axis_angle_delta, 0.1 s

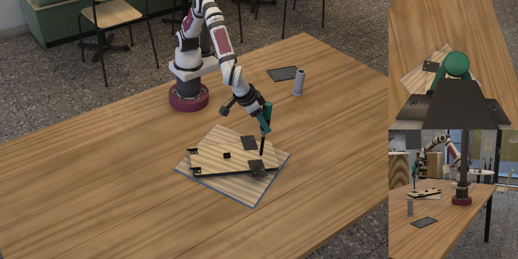R 472 -9 195, 18 47 -86, 94 -35 0, 30. Camera 1183 -754 1045, -63 42 -65, 55 83 0

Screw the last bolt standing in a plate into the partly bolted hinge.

position: -0.2 -1.8 0.6; rotation: 0.40 -0.91 0.14 0.1; gripper: 0.0
